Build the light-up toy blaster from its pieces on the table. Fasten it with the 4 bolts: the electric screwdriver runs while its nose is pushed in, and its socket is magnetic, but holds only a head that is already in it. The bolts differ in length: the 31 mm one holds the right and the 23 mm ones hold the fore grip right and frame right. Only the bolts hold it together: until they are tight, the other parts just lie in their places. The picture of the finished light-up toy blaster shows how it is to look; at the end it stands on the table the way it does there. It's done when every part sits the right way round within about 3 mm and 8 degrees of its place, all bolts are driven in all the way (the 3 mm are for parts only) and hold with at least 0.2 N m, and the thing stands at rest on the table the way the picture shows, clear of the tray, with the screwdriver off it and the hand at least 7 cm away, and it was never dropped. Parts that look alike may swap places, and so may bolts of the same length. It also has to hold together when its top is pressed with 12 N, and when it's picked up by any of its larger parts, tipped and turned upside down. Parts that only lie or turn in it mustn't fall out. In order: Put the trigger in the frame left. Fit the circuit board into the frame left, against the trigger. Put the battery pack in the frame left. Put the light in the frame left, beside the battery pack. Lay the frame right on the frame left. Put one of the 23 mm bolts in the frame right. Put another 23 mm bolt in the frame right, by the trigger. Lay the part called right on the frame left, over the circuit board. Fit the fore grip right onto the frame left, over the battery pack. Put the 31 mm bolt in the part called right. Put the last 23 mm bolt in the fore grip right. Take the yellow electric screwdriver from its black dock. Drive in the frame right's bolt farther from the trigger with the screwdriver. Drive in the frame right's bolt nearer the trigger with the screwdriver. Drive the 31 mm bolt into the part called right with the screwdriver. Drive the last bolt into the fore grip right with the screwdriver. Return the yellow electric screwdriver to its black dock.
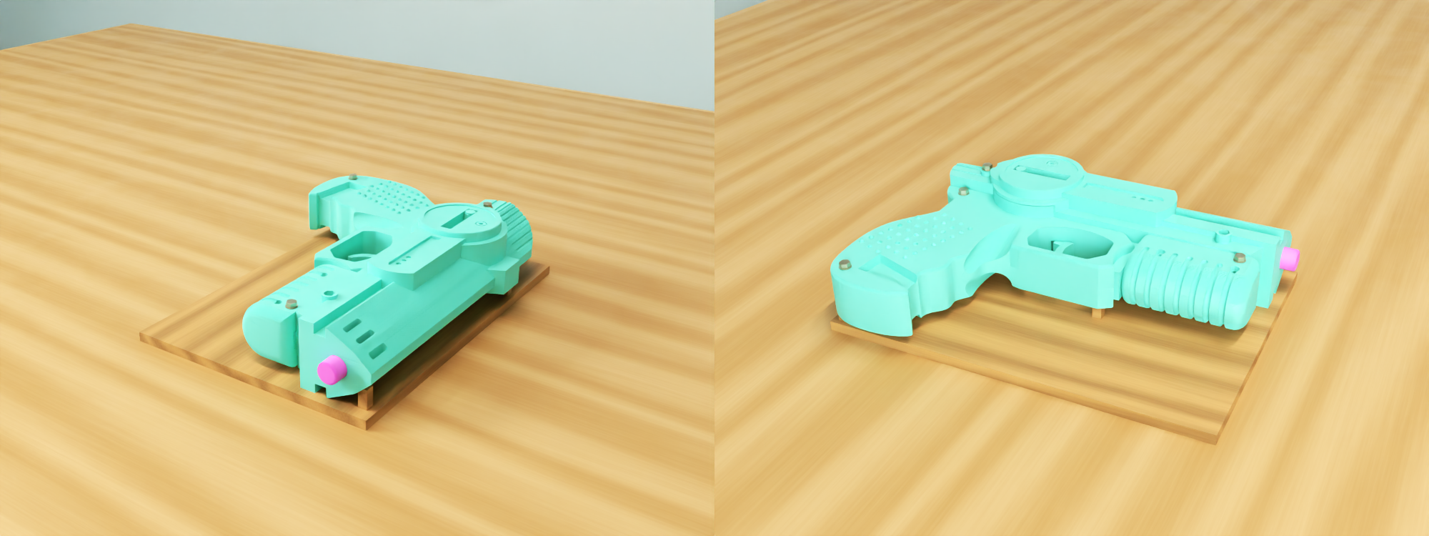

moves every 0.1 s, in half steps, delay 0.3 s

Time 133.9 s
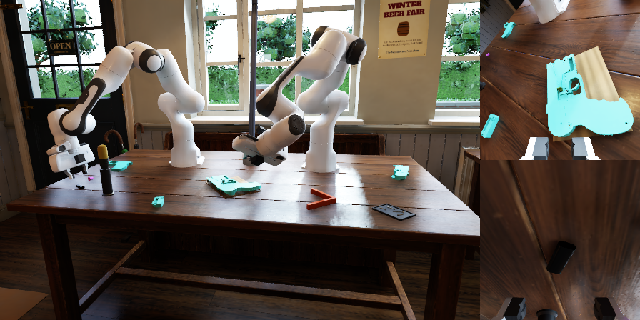C515 R321606600525596490537500593059e393480637 L505581563446554564583546531020e598476596

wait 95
R500500500500498500500
R500502500500494503500
R500502500498488504500
R499502498498476507500
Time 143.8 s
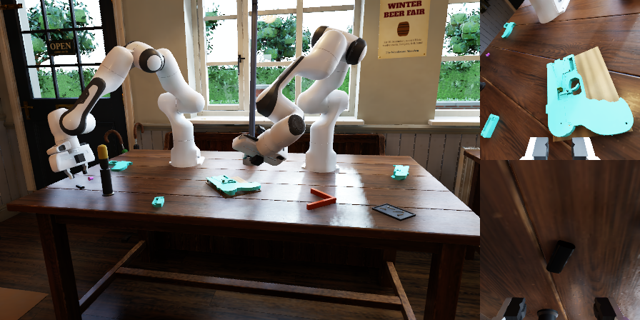C515 R321606600525596490538500593059e393480637 L505581563446554564583546531020e598476596

R496502498496466511500
R496506498494458512500
R496506498495452514503
R496506498497448515500
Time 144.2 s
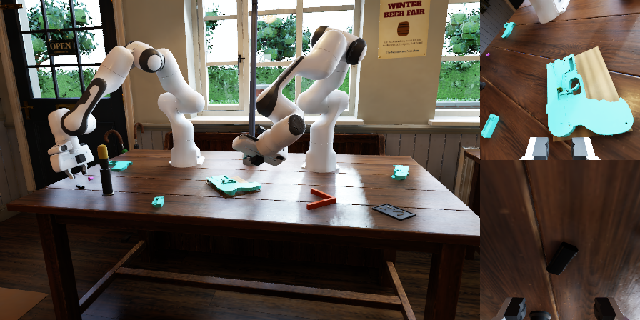C515 R320606599522597491525503597059e393480637 L505581563446554564583546531020e598476596

R498506497497446515500
R494508499498446514494
R495508496498446514500
R495506496500446513500
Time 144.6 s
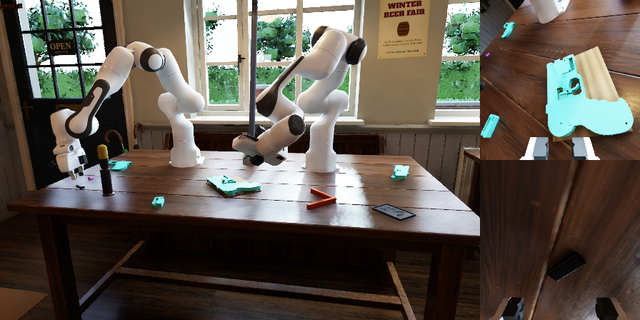C515 R319607599514599495483507598062e393479638 L505581563446554564583546531020e598476596

R498506497500448513500
R498506497501454512500
R494506499502460509500
R496504498502470506500
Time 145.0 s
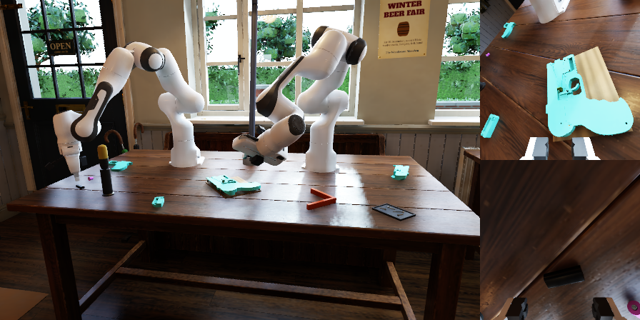C515 R318609598507600498449505586056e393479638 L505581563446554564583546531020e598476596

R499502498501480504500
R502502499
hold
hold
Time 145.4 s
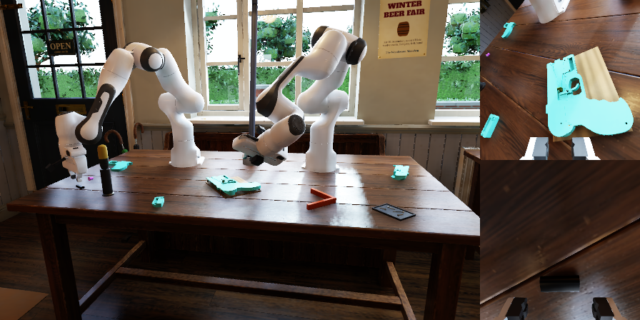C515 R318610598501600500428501569056e392480637 L505581563446554564583546531020e598476596

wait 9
R500504500
R500508500
R501516502
R501522502
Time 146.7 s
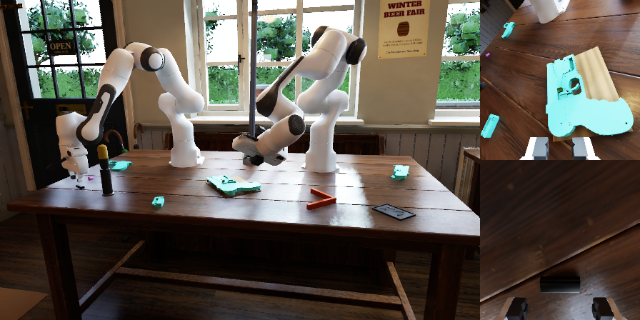C515 R318610598501600500426501568056e392480637 L505581563446554564583546531020e598476596

R500526500
R500524500
R501522502
R506526505
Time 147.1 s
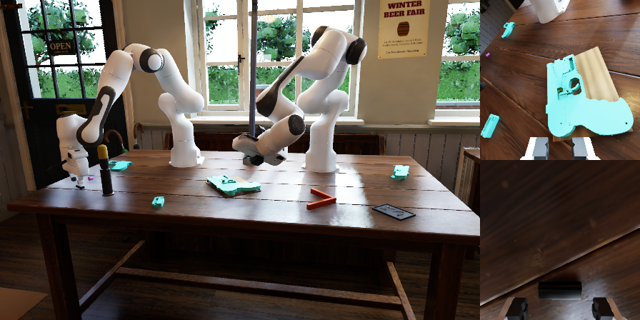C515 R318614598501600500426501568056e391482636 L505581563446554564583546531020e598476596

R509526508e502514486
R501502502500500500500
hold
hold
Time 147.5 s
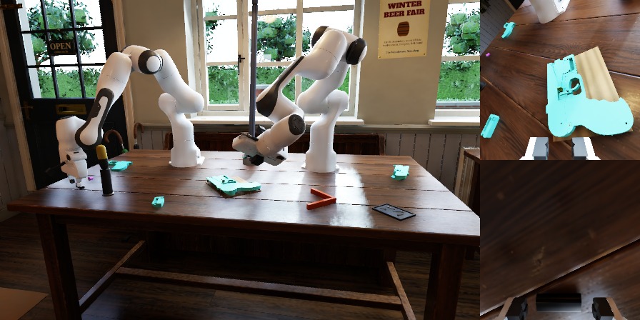C515 R316614597500600498427501568056e390483636 L505580563446554564583547531020e598476596

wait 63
R501500502
R500494503
R496486505
R492476506
R494478505
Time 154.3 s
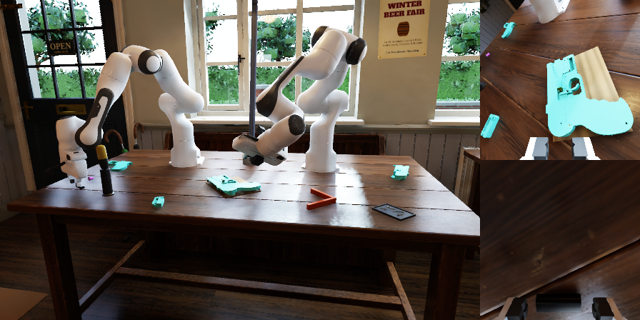C515 R316614597500600498427501568056e390482636 L505581563446554564583546531020e598476596

R495482504
R497488502
hold
hold
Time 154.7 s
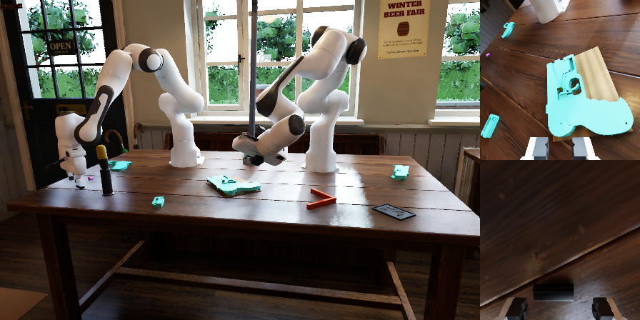C515 R315611598500600498427501568056e391480638 L505581563446554564583547531020e598476596

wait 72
R500500500502500499500
R500502500505500496500
R502502499510500490500
R502504499518500484500
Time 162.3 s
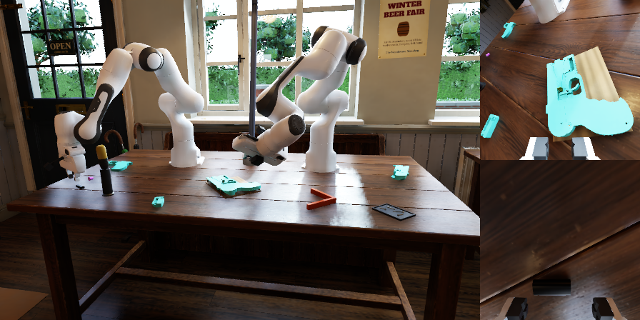C515 R315609599500600498427501568056e391480638 L505581563446554564583546531020e598476596

R500502497524498479500
R503504498531498471500
R503504498534500469500
R504504499537500466500
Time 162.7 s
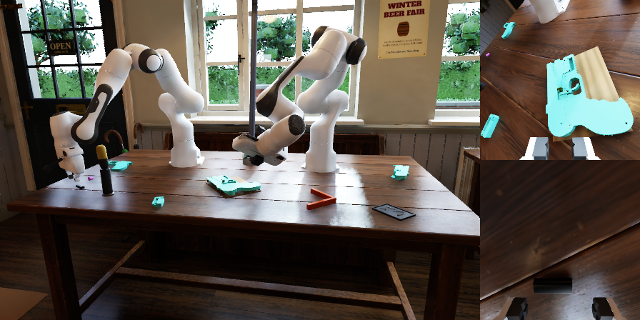C515 R315609598506600505427501568056e391482636 L505581563446554564583546531020e598476596

R506504498536498468500
R505502496533498470500
R505502496528500474500
R503502498521500481500
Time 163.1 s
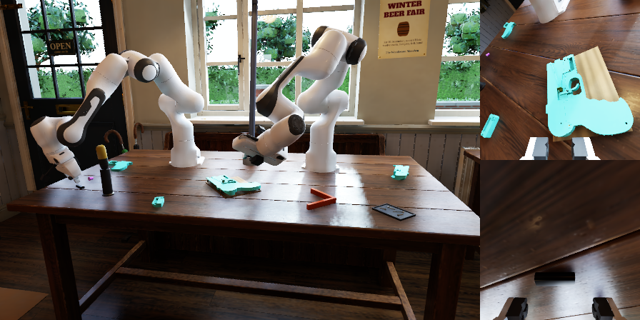C515 R316610598527592529427500568056e386491631 L505581563446554564583546531020e598476596

R502504499513500487500
R502502499
hold
hold
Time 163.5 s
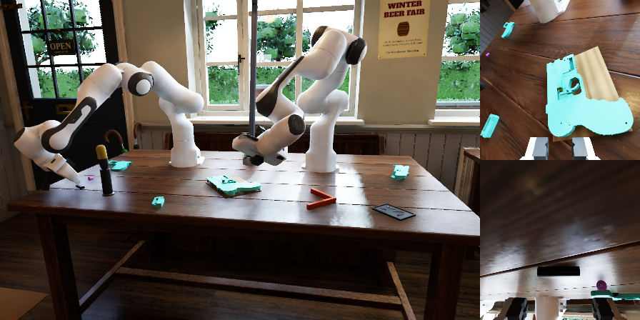C515 R317610597542577547426500567056e379506626 L505581563446554564583546531020e598476596

hold
hold
hold
hold
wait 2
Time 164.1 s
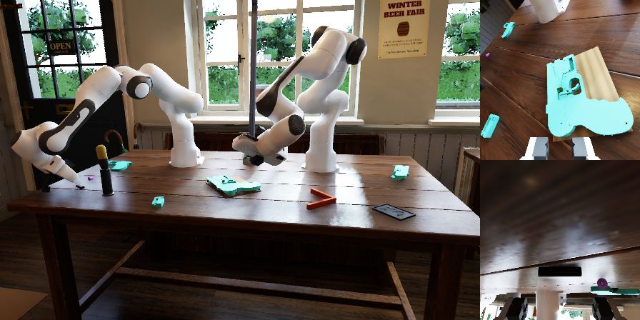C515 R317611597544576548426500567056e379506626 L505581563446554564583546531020e598476596

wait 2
R501502502
R502506503
R505512506
R509516508
R511520511
R511518511
R509514511
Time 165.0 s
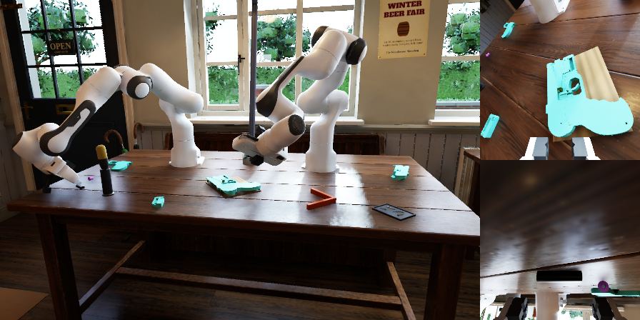C515 R318613599544576548426500567056e379506626 L505581563446554564583546531020e598476596

R508510507
R505508504
R504506502
R501504502
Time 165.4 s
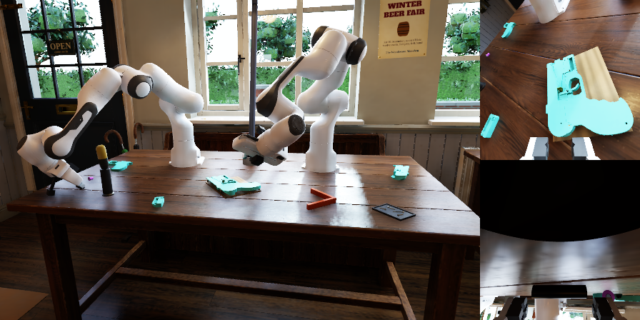C515 R320616601544576548426500567056e380506626 L505581563446554564583546531020e598476596

hold
R500500500500500500460
R500500500500500500460
R500500500500500500460
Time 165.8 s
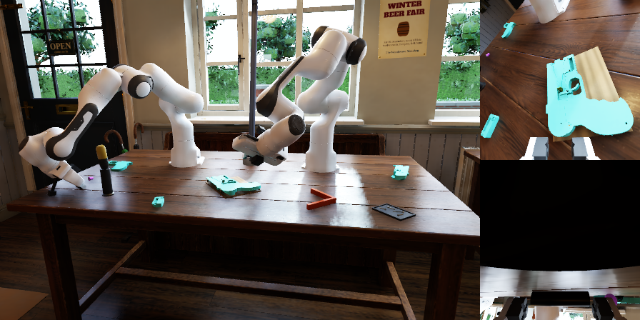C515 R320617601544576548426500567056e380506626 L505581563446554564583546531020e598476596

R500500500500500500490
R500500500500500500490
R500500500500500500490
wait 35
R500492500 L494498502
R501484502 L485494507497500500500
R502468503 L471488512493502500500
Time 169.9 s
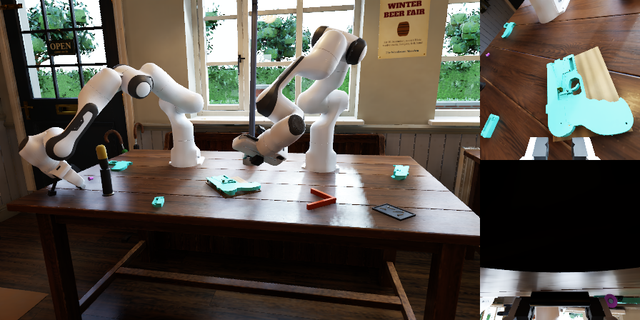C515 R320617601544576548426500567044e380506626 L505581563446554564583546531020e598476596

R506456505502502499500 L459484516491502502500
R520442510502506499500 L450482520490502503500
R539440518502510496500 L444482523488502501500
R562440525502514493500e536436520 L440480523488502501500
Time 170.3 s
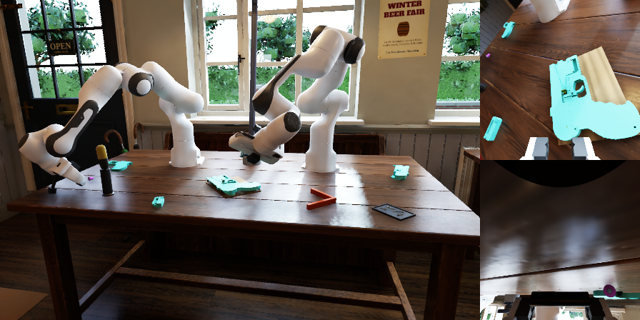C515 R321611602544576548427500568044e381501627 L500578566446556563583548529020e595474597

R578446533504518492500 L441482522488500501500
R586446537506522491500 L441480522488500501500
R588444539507524490500 L439478526486502501500
R592442535506524488500 L439478526486502501500
